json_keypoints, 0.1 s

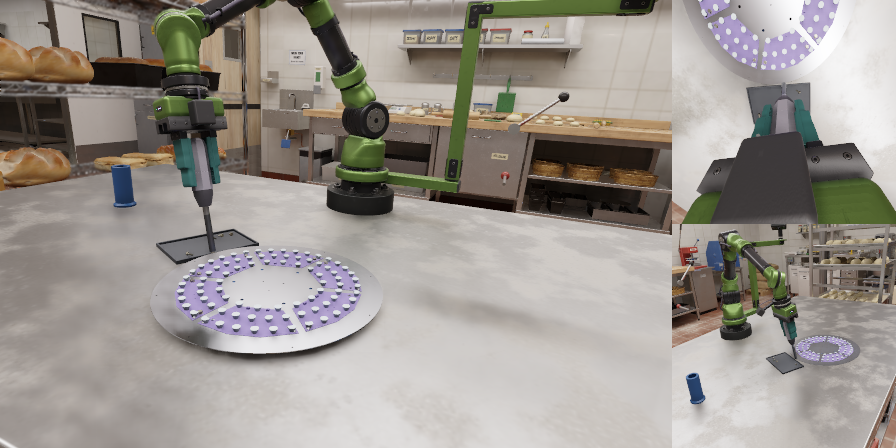R 437 -121 129, 7 20 -98, 94 -35 0, 30. Camera 933 319 263, -88 -36 -30, -39 92 5
{"arm": {"points": [428.0, -145.7, 246.2, 413.1, -112.5, 129.1, 460.2, -130.0, 128.9]}}

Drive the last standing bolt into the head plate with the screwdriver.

{"arm": {"points": [425.9, -145.3, 244.3, 425.2, -117.9, 127.0, 444.2, -125.0, 127.0]}}
